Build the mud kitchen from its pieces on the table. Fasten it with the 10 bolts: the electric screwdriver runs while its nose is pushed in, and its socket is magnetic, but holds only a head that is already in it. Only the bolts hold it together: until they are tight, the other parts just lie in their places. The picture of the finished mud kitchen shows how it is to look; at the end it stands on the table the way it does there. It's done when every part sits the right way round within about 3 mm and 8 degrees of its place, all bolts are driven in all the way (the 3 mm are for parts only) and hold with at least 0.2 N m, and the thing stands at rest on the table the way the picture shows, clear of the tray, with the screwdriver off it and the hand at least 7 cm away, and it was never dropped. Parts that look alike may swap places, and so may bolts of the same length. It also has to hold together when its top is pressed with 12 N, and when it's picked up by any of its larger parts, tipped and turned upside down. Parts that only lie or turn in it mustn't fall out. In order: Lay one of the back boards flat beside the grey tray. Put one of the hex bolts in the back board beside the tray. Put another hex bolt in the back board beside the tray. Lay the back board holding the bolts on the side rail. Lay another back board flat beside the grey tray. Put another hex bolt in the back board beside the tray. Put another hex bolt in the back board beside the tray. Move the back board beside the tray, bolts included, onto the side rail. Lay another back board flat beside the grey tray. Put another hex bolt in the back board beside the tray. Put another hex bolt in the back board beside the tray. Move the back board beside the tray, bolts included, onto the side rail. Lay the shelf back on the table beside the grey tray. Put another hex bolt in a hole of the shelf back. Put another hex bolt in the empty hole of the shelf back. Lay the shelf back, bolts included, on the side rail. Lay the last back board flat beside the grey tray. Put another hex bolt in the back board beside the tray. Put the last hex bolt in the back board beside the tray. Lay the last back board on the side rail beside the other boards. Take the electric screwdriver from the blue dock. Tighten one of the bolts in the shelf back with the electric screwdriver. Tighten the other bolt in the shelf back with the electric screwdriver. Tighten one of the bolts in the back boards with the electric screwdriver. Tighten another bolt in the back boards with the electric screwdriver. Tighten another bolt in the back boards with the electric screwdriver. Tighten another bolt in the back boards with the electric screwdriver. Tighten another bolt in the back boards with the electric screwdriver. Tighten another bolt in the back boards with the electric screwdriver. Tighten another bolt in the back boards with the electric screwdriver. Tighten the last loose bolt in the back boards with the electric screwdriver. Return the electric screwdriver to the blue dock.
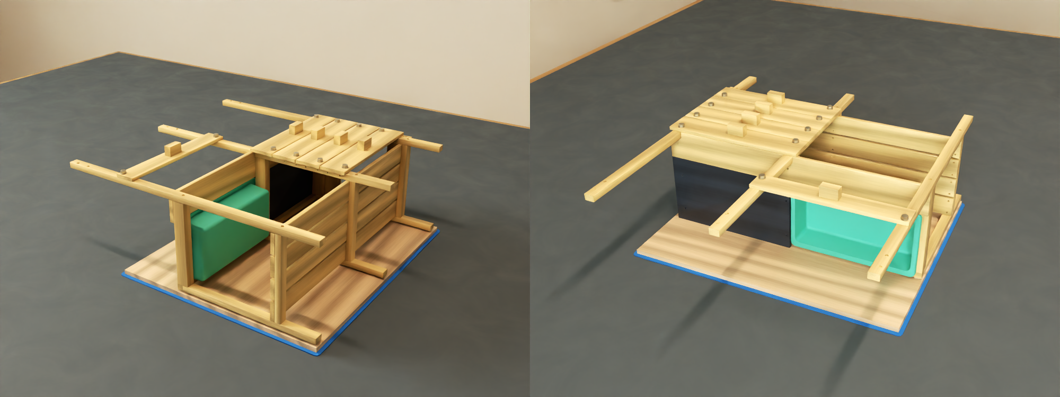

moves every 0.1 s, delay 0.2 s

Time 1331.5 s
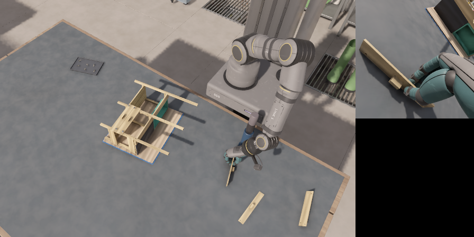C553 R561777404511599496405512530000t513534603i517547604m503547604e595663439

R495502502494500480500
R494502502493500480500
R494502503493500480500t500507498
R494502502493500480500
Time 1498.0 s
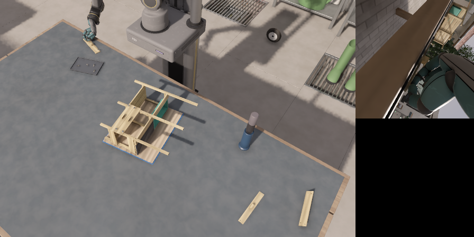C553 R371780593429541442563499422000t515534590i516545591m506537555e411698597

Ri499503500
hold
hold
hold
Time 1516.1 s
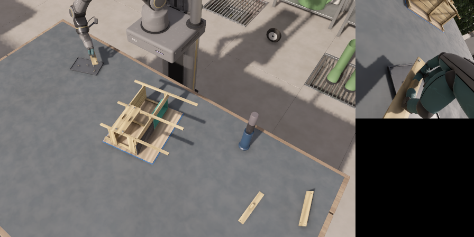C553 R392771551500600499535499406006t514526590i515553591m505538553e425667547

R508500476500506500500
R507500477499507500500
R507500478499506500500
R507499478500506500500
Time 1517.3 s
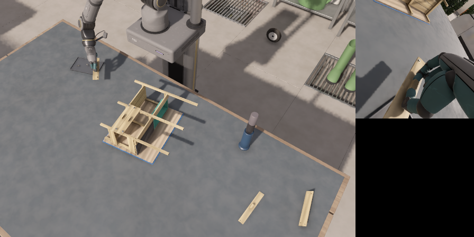C553 R401771527499600499513499401006t514526590i515553591m505538553e437659541

R507499476500506500500
R508499477499506500500
R509500478499506501500
R509499477499506501500
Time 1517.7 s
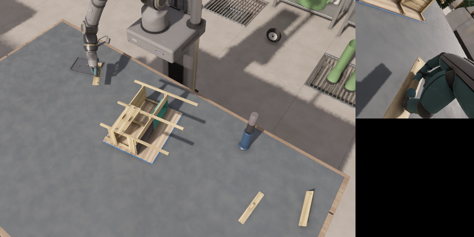C553 R404771518499600499504499400006t514526590i515553591m505538553e441658539

R508499477500506500500
R507498477500506500500
R507498478500506500500
R507498478500506500500
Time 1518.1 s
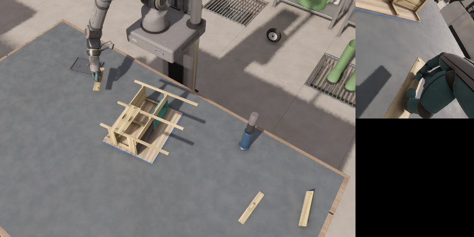C553 R407771510498600498496498400006t514526590i515553591m505538553e444656537

R507498477499506500500t501504499e512499493
R506498477499506501500
R507498477500505501500
R508497478500505501500t500505498
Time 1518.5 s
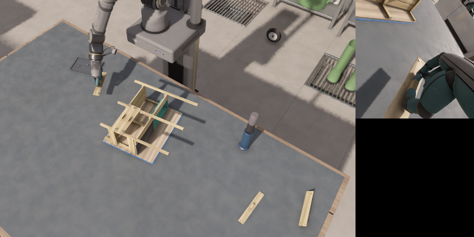C553 R410771501498600498489498401006t514526590i515553591m505538553e448656536

R507496478500506500500i501495498
R506494478499506500500
R506493477499505500500
R506493477499505501500
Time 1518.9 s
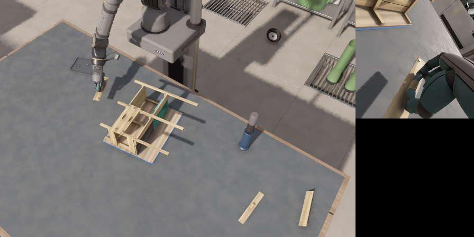C553 R413770493497600498482498402006t514526590i515553591m505538553e452655534

R506493477500505501500
R505492478500506500500
R505492478500505500500
R505492478499505501500
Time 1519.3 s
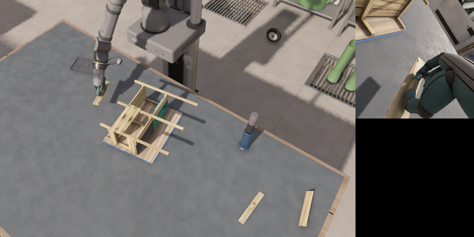C553 R415768486497600498476497403006t514526590i515553591m505538553e455655533

R506492478499505501500
R506491478499505501500
R504489479500505500500
R503488479500504500500
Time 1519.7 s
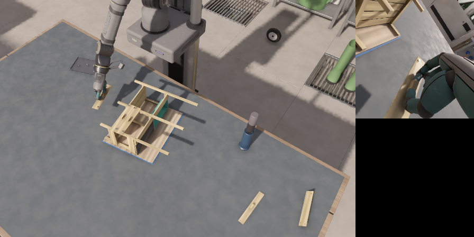C553 R418765477496600497469496405006t514526590i515553591m505538553e458654533

R503488481499504500500
R505487482499504501500
R505486483499504501500
R503485483500504501500
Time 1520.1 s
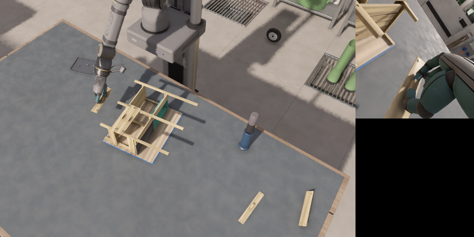C553 R420761469496600497463496407006t514526590i515553591m505538553e460654533

R502483483500503500500t501505498
R502482483500503500500
R503481484500503501500
R505482484500503501500
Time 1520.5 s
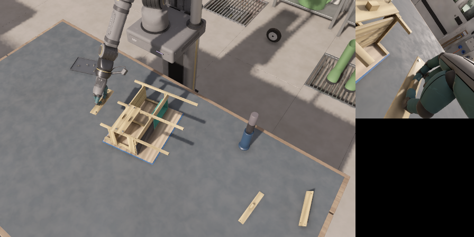C553 R422756464495600497459495409006t514526590i515553591m505538553e461653533

R508484485500502500500
R510485486
R513484487499501500500
R513485488500501500500
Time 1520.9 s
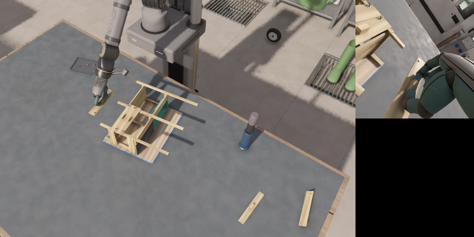C553 R424749457494600498456495411006t514526590i515552591m505538553e460651535

R509489492
hold
hold
hold
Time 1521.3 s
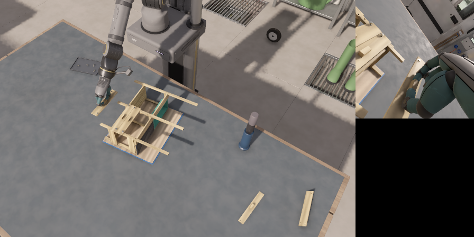C553 R429744452494600498455495411006t514526590i515552591m505538553e461650536

hold
R500499499
R505496494500500499500
R511493490500501499500
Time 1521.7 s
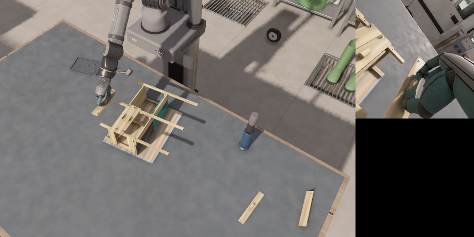C553 R429744452494600498455495411006t514526590i515552591m505538553e461650536

R516492487500501499500
R518494487
R519496487500500498500
R519497488501500498500e500503496
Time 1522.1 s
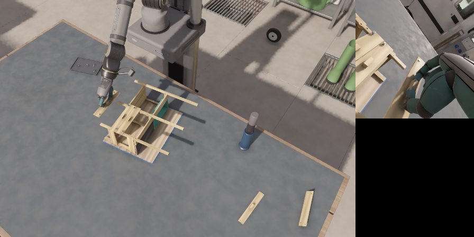C553 R432742450495600498454496411006t514526590i515552591m505538553e462651536

R520497487
R520498487501499499500
R520499487500499499500
R519499488500499498500
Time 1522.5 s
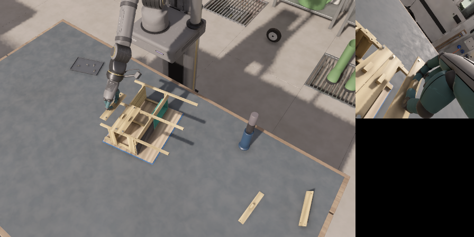C553 R440741445497600499454498411006t514526590i515552591m505538553e463652534

R518500488
R518501488
R517502488
R517504488500499499500
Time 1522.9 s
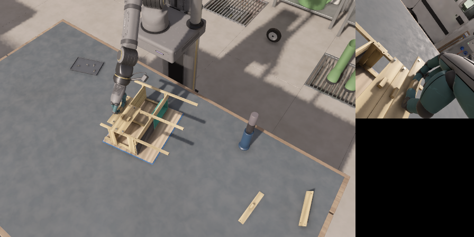C553 R448741440499600499455499411006t514526590i515552591m505538553e465654531

R517506488
R517509490501499499500
R515511492
R510512495
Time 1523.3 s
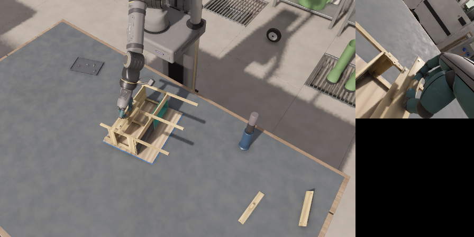C553 R454742436500600500455500411006t514526590i515552591m505538553e467657528

R505510498
R501508500
R500504501
hold
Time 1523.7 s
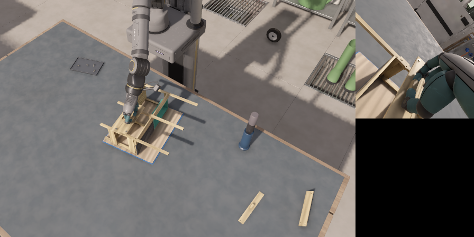C553 R459746434500600501456500410006t514526590i515552591m505538553e469660525

hold
hold
hold
hold
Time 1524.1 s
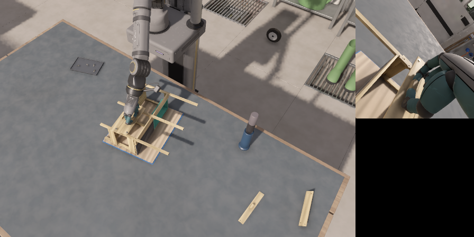C553 R459748434500600500456500410006t514526590i515552591m505538553e470660525

hold
hold
hold
hold
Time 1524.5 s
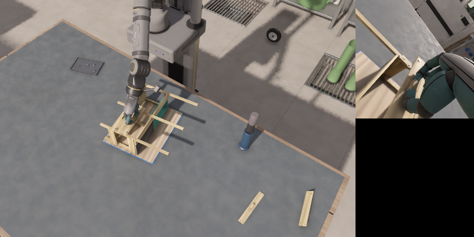C553 R459748434500600500456500410006t514526590i515552591m505538553e470660525

hold
hold
hold
hold
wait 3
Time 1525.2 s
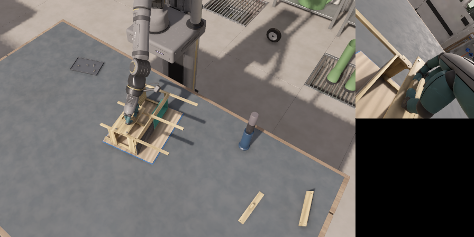C553 R459748434500600500456500410006t514526590i515552591m505538553e470660525

hold
hold
hold
hold
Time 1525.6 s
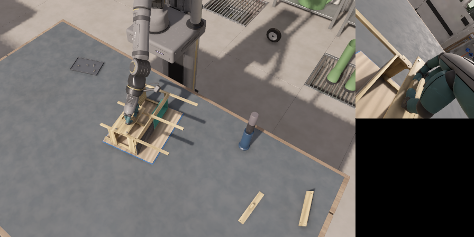C553 R459748434500600500456500410006t514526590i515552591m505538553e470660525

hold
hold
R501502500
R503505500499501500500
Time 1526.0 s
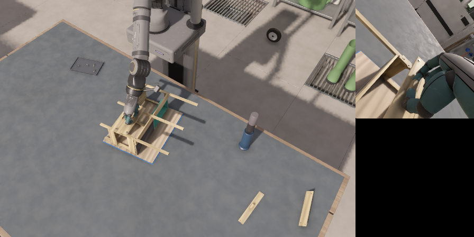C553 R459748434500600500456500410006t514526590i515552591m505538553e470660525

R505507500
R506507500498501500500
R504505500
hold
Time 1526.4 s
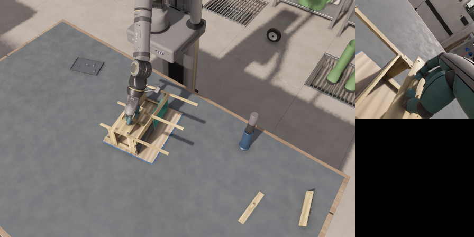C553 R460749434500600500455500411006t514526590i515552591m505538553e471661524

R500500501
hold
hold
hold
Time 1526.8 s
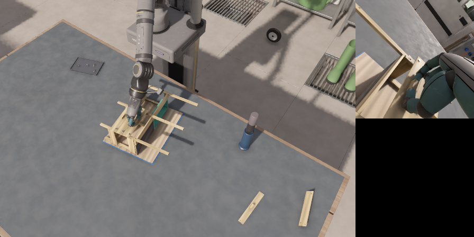C553 R461751433500600498454499411006t514526590i515552591m505538553e473661524

hold
hold
hold
hold
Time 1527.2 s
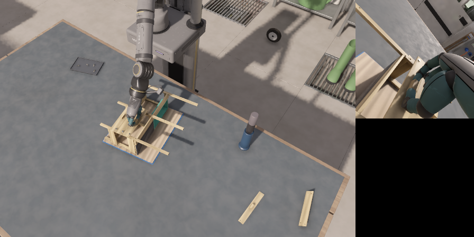C553 R461751434500600498454499411006t514526590i515552591m505538553e473661524

hold
hold
R499500501
R499501501
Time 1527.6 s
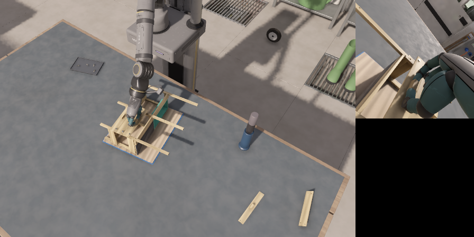C553 R461750434500600498454499411006t514526590i515552591m505538553e473661524

R499502501
R499502501
R499503500
R499503500
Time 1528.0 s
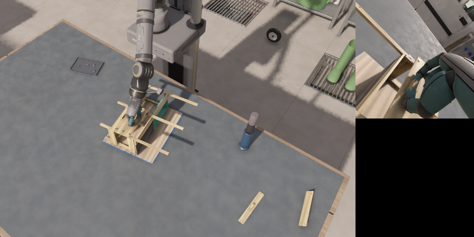C553 R461751434500600498454499411006t514526590i515552591m505538553e473661524

R499503500
R499502500
R499502500
hold
